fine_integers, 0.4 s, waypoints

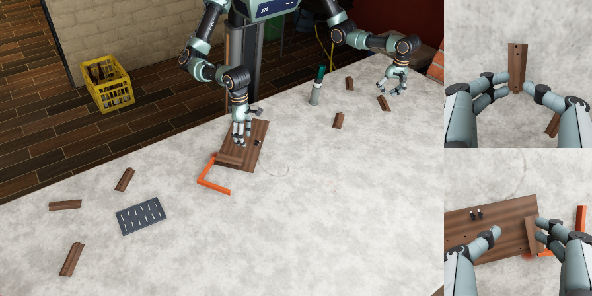R 526 -442 109, 24 3 -97, 53 -84 11, 50, tips 0 -34 145, 12 33 147, -12 33 146. L 589 298 63, -1 0 -100, -57 -82 1, 17, tips 0 15 136, 12 -19 139, -12 -19 139. Base. Camera 1258 -1000 964, -60 38 -70, 53 85 0
52599,-44180,10895,29523,8668,3697,4959,0,-3391,14546,1151,3299,14669,-1151,3258,14648,58875,29790,6341,29923,-9450,-106,1736,0,1513,13574,1151,-1933,13913,-1152,-1933,13913,0,0,0

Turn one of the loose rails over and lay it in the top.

54034,-33798,14417,29739,4080,10143,4965,0,-3462,14518,1151,3315,14639,-1151,3228,14669,58895,29790,6343,29931,-9445,-94,4630,0,3199,12918,1151,-3141,13087,-1151,-3141,13087,2,-17,-1
